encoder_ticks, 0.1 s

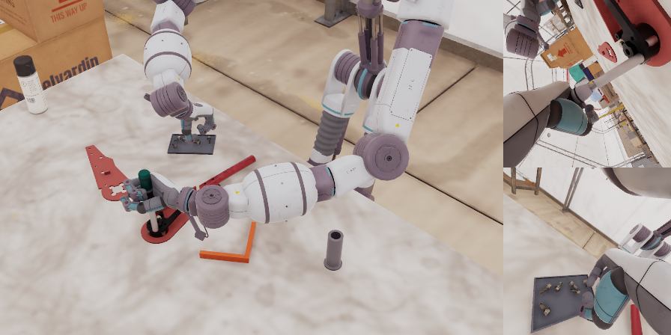R joints 55 51 -71 104 -95 104 49, 433 -275 802, 0 0 -100, -100 -6 0, 5, tips 24 40 133, 27 76 136, 9 54 93. L joints 48 15 -44 68 -49 34 -4, 847 -103 939, 88 -47 1, 47 88 -6, 0, tips 47 -77 128, 30 -51 79, 8 -50 80. Torso joints 546. Base. Camera 1337 900 1970, -52 -54 -66, -70 71 -3
2675,2628,1240,3229,972,3232,2601,5,24,40,133,27,76,136,9,54,93,2598,2223,1551,2820,1488,2438,2002,0,47,-77,128,30,-51,79,8,-50,80,546,0,0,2048

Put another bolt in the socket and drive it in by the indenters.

2676,2628,1241,3228,972,3233,2601,5,24,40,133,27,76,136,9,54,93,2593,2216,1562,2810,1493,2451,1982,0,46,-80,126,31,-59,74,8,-50,80,546,0,0,2048
